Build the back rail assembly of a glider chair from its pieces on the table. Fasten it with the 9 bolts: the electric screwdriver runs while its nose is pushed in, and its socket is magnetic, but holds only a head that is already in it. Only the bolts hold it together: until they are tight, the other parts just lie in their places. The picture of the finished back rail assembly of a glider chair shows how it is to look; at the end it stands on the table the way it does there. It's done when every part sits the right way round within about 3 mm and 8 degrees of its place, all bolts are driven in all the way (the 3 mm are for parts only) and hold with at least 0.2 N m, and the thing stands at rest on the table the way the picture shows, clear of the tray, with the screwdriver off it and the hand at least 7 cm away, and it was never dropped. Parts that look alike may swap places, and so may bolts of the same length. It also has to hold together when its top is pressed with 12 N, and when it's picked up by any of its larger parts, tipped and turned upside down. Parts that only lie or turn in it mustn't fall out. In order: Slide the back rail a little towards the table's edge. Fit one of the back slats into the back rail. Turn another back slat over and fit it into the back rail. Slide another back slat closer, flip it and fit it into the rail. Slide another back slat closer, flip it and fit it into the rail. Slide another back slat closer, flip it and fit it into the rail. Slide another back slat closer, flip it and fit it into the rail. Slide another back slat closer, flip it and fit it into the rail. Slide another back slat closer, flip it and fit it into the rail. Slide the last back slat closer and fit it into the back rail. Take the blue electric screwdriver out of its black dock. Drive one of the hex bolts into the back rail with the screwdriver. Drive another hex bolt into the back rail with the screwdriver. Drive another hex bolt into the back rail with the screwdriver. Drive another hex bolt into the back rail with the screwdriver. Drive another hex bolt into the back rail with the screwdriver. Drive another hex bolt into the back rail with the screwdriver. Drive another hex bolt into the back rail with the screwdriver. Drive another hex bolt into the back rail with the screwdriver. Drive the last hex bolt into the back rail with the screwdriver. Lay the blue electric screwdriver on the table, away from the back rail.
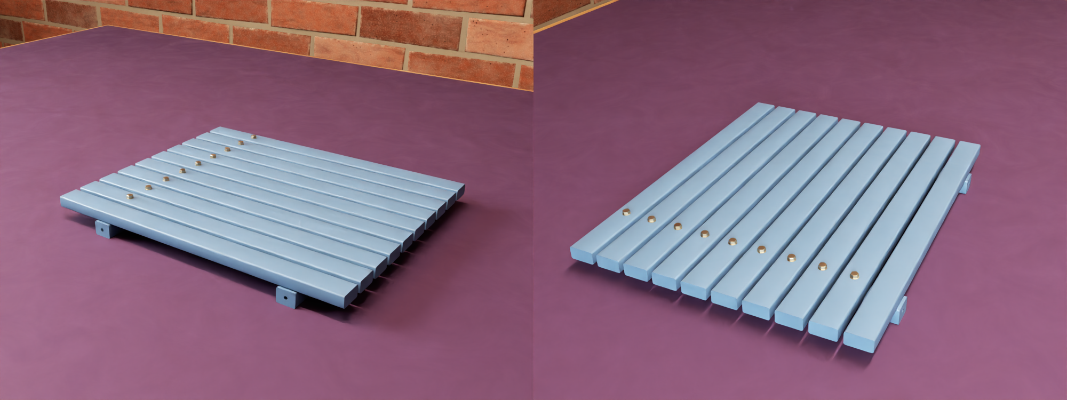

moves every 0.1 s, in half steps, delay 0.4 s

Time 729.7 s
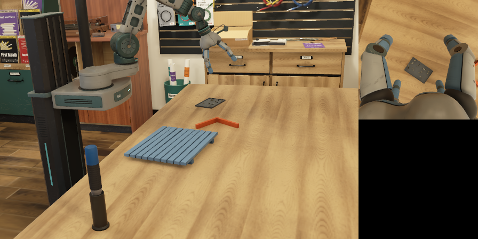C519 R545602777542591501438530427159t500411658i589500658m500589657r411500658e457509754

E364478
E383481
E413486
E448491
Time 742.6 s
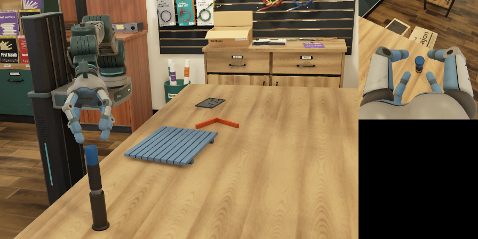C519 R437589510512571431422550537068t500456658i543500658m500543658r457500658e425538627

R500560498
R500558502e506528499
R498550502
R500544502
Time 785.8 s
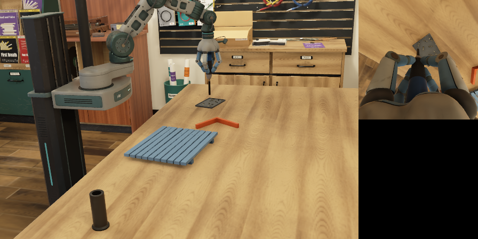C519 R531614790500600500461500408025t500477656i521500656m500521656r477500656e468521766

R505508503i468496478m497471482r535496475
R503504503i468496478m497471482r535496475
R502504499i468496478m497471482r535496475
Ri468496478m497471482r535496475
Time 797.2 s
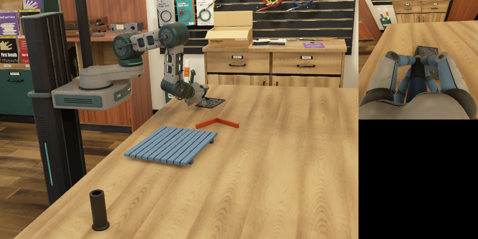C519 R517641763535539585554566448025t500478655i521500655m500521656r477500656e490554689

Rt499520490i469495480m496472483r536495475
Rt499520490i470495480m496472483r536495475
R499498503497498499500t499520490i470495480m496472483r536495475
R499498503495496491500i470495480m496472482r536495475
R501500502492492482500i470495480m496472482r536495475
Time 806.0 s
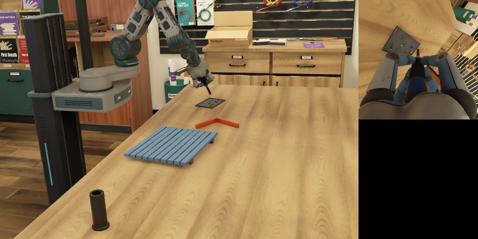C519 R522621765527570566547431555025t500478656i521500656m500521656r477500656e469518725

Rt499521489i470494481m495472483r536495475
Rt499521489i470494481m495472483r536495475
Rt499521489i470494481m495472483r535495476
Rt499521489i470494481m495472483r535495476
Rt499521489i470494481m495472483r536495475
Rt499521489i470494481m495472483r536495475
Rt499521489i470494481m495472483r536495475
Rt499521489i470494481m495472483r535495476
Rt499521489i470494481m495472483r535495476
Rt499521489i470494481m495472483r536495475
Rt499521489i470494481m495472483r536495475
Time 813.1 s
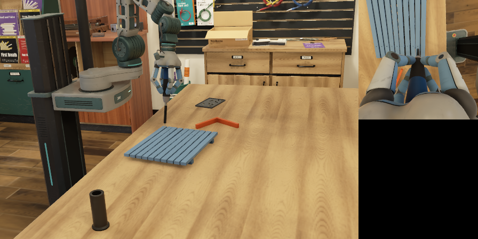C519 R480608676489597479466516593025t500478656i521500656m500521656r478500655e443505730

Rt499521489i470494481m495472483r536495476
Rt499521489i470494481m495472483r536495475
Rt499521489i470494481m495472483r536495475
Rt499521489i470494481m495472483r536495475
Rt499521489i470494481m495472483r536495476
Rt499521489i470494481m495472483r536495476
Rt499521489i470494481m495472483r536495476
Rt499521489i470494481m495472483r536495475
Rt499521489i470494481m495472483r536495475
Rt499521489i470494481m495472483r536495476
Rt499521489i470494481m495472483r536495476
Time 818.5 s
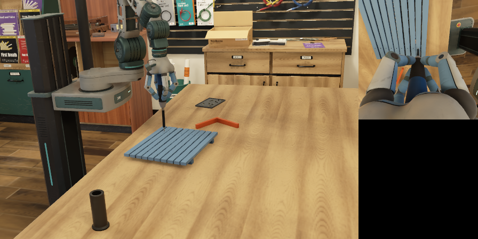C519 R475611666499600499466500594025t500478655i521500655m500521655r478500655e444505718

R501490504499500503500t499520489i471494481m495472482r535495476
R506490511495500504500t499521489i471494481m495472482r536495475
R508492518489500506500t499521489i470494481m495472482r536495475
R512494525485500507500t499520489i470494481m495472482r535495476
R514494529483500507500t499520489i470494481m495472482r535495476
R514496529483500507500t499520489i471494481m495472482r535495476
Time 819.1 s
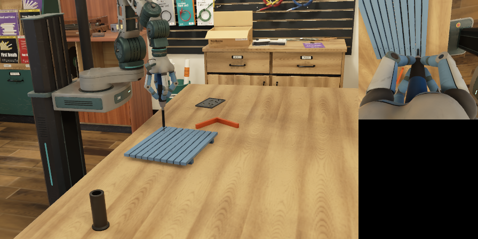C519 R475610666499600499466500594025t500478655i521500655m500521655r478500655e444505719

R512496525485500507500t499521489i471494481m495472482r536495476
R511496520487500506500t499521489i471494481m495472482r536495476
R507498515491500505500t499520489i471494481m495472482r535495476
R506498511492500502500t499520489i470494481m495472482r535495476
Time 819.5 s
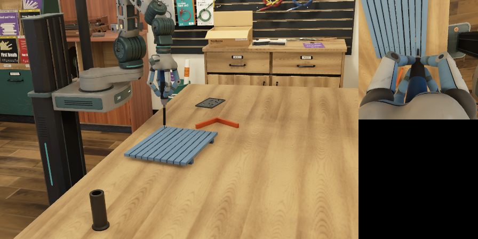C519 R477609671494599490466508594025t500478655i521500655m500521655r478500655e443505725

R504498507496500501500t499520489i471494481m495472482r535495476
R502498506498500501500t499521489i471494481m495472482r536495476
R501498504t499521489i471494481m495472482r535495476
Rt499521489i471494481m495472482r535495476
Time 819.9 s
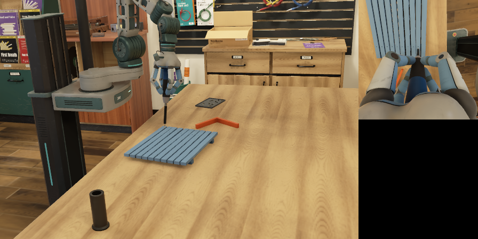C519 R480608675490598481465515593025t500478655i521500655m500522655r478500655e443505729

Rt499520489i471494481m495472482r535495476
Rt499520489i471494481m495472482r536495475
Rt499520489i471494481m495472482r536495476
Rt499521489i471494481m495472482r535495476
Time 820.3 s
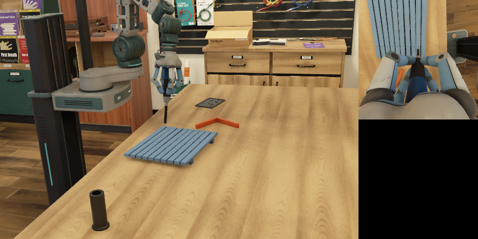C519 R480608676489597478466517592025t500478655i521500655m500522655r478500655e443505730

Rt499521489i471494481m495472482r535495476
Rt499521489i471494481m495471482r535495476
Rt499520489i471494481m495471482r536495475
Rt499520489i471494481m495471482r536495475
Rt499520489i471494481m495472482r535495476
Rt499521489i471494481m495472482r535495476
R497500499t499521489i471494481m495471482r535495476
R496502495t499521489i471494481m495471482r536495476
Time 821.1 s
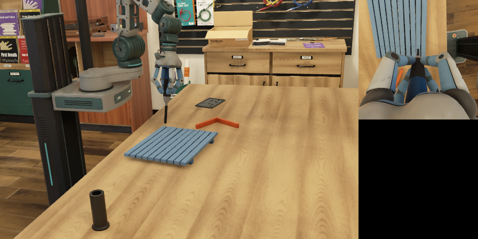C519 R480608676489597479466517592025t500478655i521500655m500521655r478500655e443505730

R496506493t499520489i471494481m495471482r536495475
R495508491t499520489i471494481m495471482r535495476
R498508492t499520489i471494481m495471482r535495476
R499506496t499521489i471494481m495471482r535495476
R500504500t499521489i471494481m495471482r536495476
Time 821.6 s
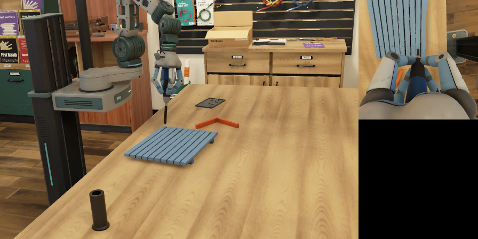C519 R480609676489597479466517592025t500478655i521500655m500521655r478500655e443505730

R501504502t499520489i471494481m495471482r536495476
R501502502t499520489i471494481m495471482r535495476
R501500504t499520489i471494481m495471482r535495476
R501498502502500499500t499521489i471494481m495471482r535495476
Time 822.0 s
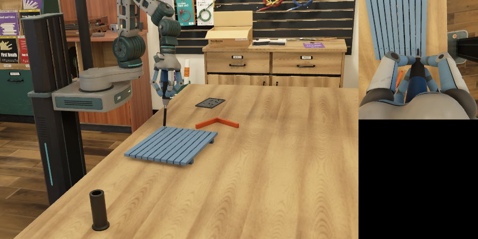C519 R479611674489597479466517592025t500478655i521500655m500521655r478500655e444505728

R496496493508500498500t499521489i471494481m495471482r536495475
R490494482515500493500t499520489i471494481m495471482r536495475
R487494473520500489500t499520490i471494481m495471482r535495476
R486496471520500489500t499520489i471494481m495471482r535495476
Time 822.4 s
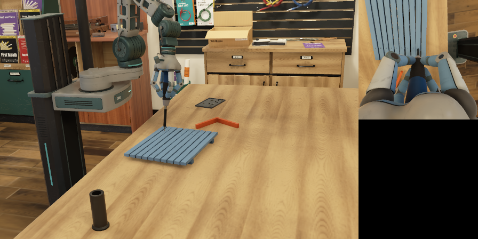C519 R479611675489597478466517592025t500478655i521500655m500521655r478500655e444505728

R487500473517500493500t499520489i471494481m495471482r535495476
R489502478513500494500t499520489i471494481m495471482r535495476
R490504482511500494500t499520489i471494481m495471482r535495476
R493504485509500495500t499520489i471494481m495471482r535495476
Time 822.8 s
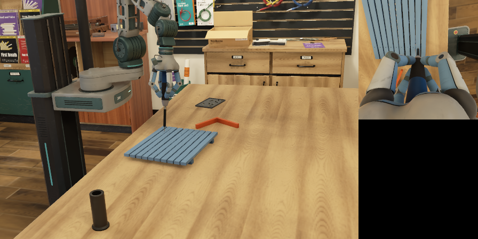C519 R478611672493599487466510594025t500478655i521500655m500521655r478500655e443505725

Rt499520489i471494481m495471482r535495476
Rt499520489i471494481m495471482r535495477
Rt499520489i471494481m495472482r535495477
Rt499520489i471494481m494471482r535495476
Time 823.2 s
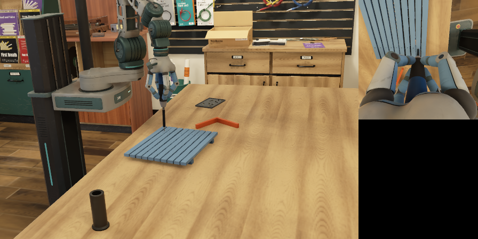C519 R476611668498600497466502594025t500478655i521500655m500521655r478500655e444505719

Rt499520489i471494481m494471482r535495476
R498500501t499520489i471494481m494471482r535495476
R500494500t499520489i471494481m494472482r535495476
R501492504499500503500t499520489i471494481m494471482r535495476
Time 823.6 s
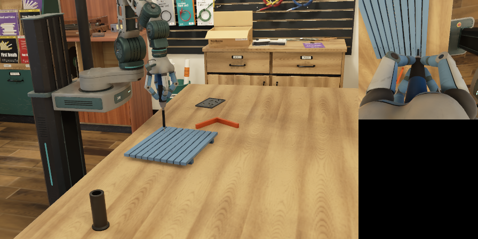C519 R475611667500600499466500594025t500478655i521500655m500521655r478500655e444505718

R506490511493500504500t499521489i471494481m494471482r536495476
R511490520489500506500t499521489i471494481m494471482r536495476
R513492527485500507500t499520489i471494481m494471482r535495476
R514496529483500507500t499520490i471494481m494471482r535495476
R514496529483500507500t499520489i471495481m494471482r535495476
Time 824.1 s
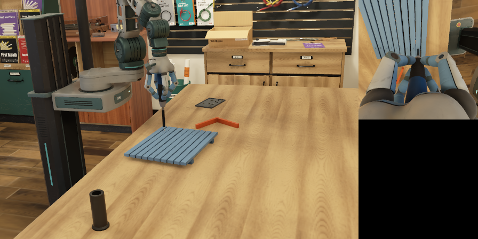C519 R475610667499600499466500594025t500478655i521500655m500521655r478500655e443505719

R512496524485500507500t499521489i471495481m494471482r536495476
R509496520487500506500t499521489i471495481m494471482r536495476
R507496515491500505500t499521489i471495481m494471482r535495476
R506496511494500502500t499520489i471495481m494471482r535495476
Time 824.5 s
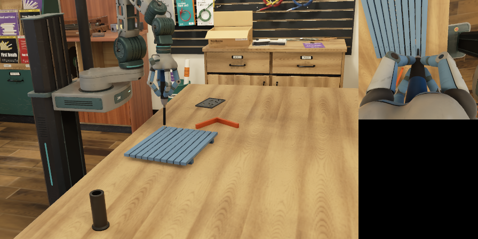C519 R478609671494599490466508594025t500478655i521500655m500521655r478500655e442505725

R504498507496500501500t499520489i471495481m494471482r535495476
Rt499521489i471495481m494471482r536495476e507502508
R501498504498500501500t499521489i471495481m494471482r536495476
Rt499521489i471495481m494471482r535495476
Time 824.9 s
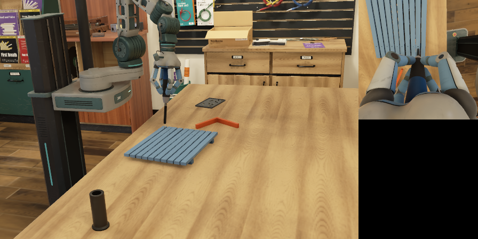C519 R480608676490598480465515593025t500478655i521500655m500521655r478500655e442505729

R500498500t499520489i471495481m494471482r535495476
Rt499520489i471495481m494471482r535495476
Rt499521489i471495481m494471482r536495476
Rt499521489i471495481m494471482r536495476
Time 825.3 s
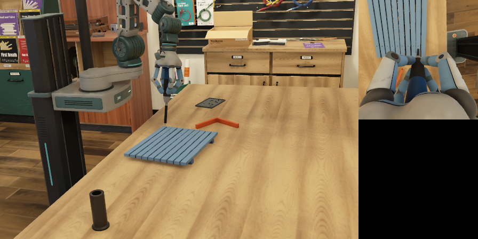C519 R480608677489597478465517592025t500478655i521500655m500521655r478500655e443505731

Rt499521489i471495481m494471482r535495476
Rt499520489i471495481m494471482r535495476
Rt499520489i471495481m494471482r535495476
Rt499521489i471495481m494471482r536495476
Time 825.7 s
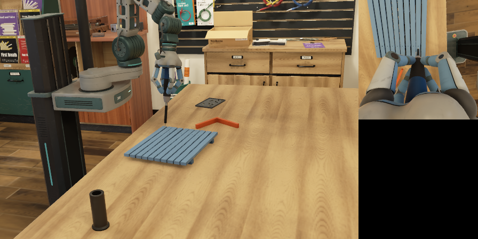C519 R480608677489597478465517592025t500478655i521500655m500521655r478500655e443505731

Rt499521489i471495481m494471482r536495476
Rt499521489i471495481m494471482r535495476
R499498498t499520489i471495481m494471482r535495476
R498502494t499520489i471495481m494471482r535495476
R498504492t499521489i471495481m494471482r536495476
R495506491t499521489i471495481m494471482r535495476
R495504491t499521489i471495481m494471482r535495476
R495504491t499520489i471495481m494471482r535495476
R496504495t499520489i471495481m494471482r536495476
R497504499t499521489i471495481m494471482r536495476
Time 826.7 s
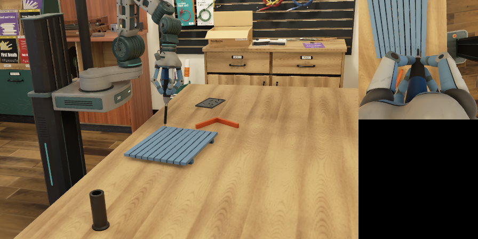C519 R480609676489597478465517592025t500478655i521500655m500521655r478500655e443505730

R500504500t499521489i471495481m494471482r535495476
R500504500t499521489i471495481m494471482r535495476
R501502502t499520489i471495481m494471482r535495476
R501500504t499520489i471495481m494471482r536495476
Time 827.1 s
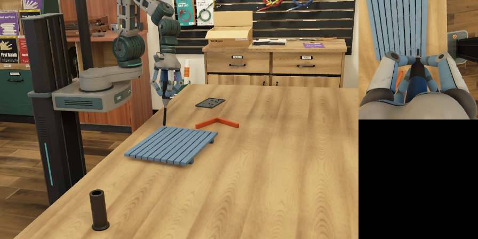C519 R479610674489597478466517592025t500478655i521500655m500521655r478500655e444505729

R501498502502500499500t499521489i471495481m494471482r536495476
R496496493508500498500t499521489i471495481m494471482r535495476
R492494482515500493500t499521489i471495481m494471482r535495476
R488494475518500490500t499520489i471495481m494471482r535495476
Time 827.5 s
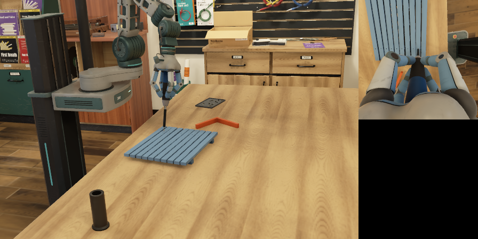C519 R479611674489597478466517592025t500478655i521500655m500521655r478500655e445506728

R487496473520500489500t499520489i471495481m494471482r536495475
R488498475517500493500t499520489i471495481m494471482r536495476
R488498476515500493500t499521489i471495481m494471482r536495476
R489500480513500494500t499521489i471495481m494471482r535495476
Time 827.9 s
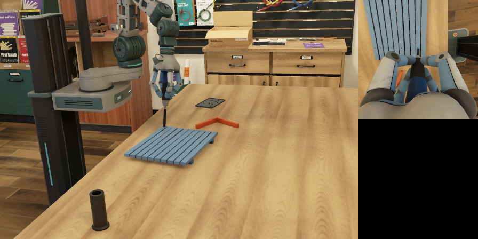C519 R478611673491598483466513593025t500478655i521500655m500521655r478500655e444505727

R493500483509500495500t499520489i471495481m494471482r535495476
Rt499520489i471495481m494471482r535495476
Rt499521489i471495481m494471482r536495476
R498498501t499521489i471495481m494471482r536495476
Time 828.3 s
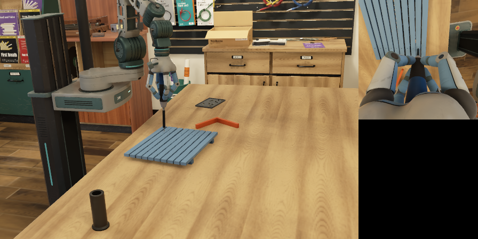C519 R476611668497600495466503594025t500478655i521500655m500521655r478500655e444505721

Rt499521489i471495481m494471482r535495476
Rt499520489i471495481m494471482r535495476
Rt499520489i471495481m494471482r535495476
Rt499521489i471495481m494471482r535495476
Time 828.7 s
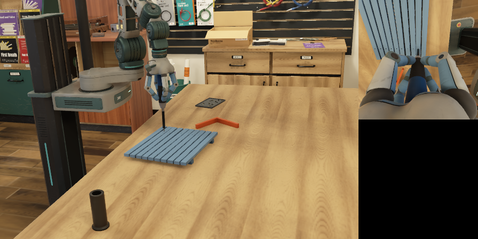C519 R475611666499600499466500594025t500478655i521500655m500521655r478500655e444505718

Rt499521489i471495481m494471482r535495476
Rt499521489i471495481m494471482r535495476
R500500500t499520489i471495481m494471482r536495476
R500502500t499520489i471495481m494471482r536495476
R500504500t499521489i471495481m494471482r535495476
R500504500t499521489i471495481m494471482r535495476
R500502500t499521489i471495481m494471482r535495476
R500502500t499520489i471495481m494471482r536495476
R500502500t499520489i471495481m494471482r536495476
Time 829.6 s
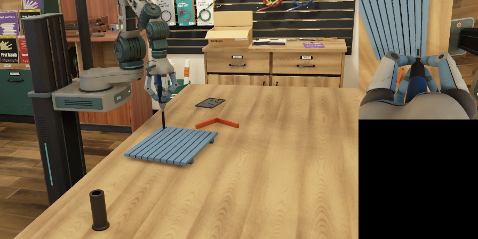C519 R475612666499600499466500594025t500478655i521500655m500521655r478500655e445505717

R500502500t499521489i471495481m494471482r535495476
R500502500t499521489i471495481m494471482r535495476
R500504500t499521489i471495481m494471482r535495476
Rt499520489i471495481m494471482r535495476
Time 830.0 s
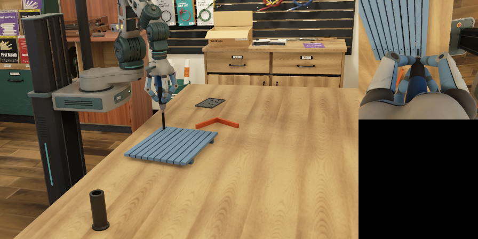C519 R475613666499600499466500594025t500478655i521500655m500521655r478500655e445506717

R498504501t499520489i471495481m494471482r535495476
R498504501t499520489i471495481m494471482r535495476
R500506500t499521489i471495481m494471482r535495477
Rt499521489i471495481m494471482r535495477
Rt499520489i471495481m494471482r535495477
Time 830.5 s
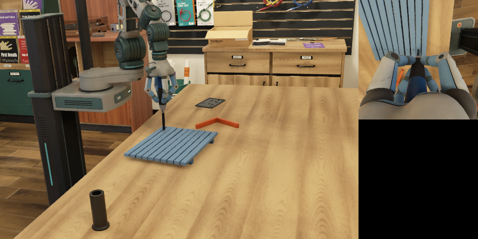C519 R475613666499600499466500594025t500478655i521500655m500521655r478500655e445506716

Rt499520490i471495482m494471482r535495477
R499506503t499520489i471495481m494471482r535495477
Rt499521489i471495481m494471482r535495477
Rt499521489i471495481m494471482r535495477
